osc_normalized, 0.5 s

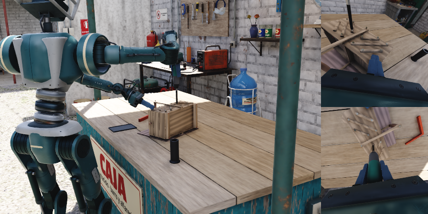R 541 -418 331, 13 -10 -99, 58 82 0, 32. L 421 -312 169, 12 -88 -47, -99 -13 -1, 0. Base. Camera -1197 -972 599, 91 34 -24, 35 -94 -3

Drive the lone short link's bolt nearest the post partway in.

[0.001, 0.009, -0.004, 0.000, 0.000, 0.000, 1.00, 0.000, 0.000, 0.000, 0.000, 0.000, 0.000, 1.00, 0.000, 0.000, 0.000]
